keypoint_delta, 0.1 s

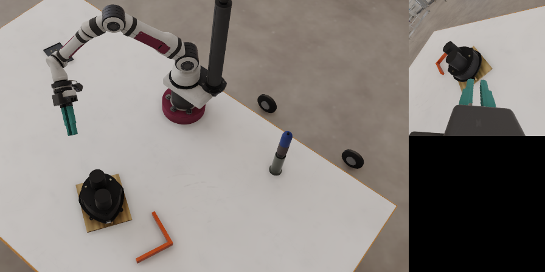R -355 1504 1012, 25 55 -79, -78 60 18, 11. Camera 1655, 5 83 56, 100 -6 0

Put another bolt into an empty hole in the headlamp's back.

R507504545460483480473491491
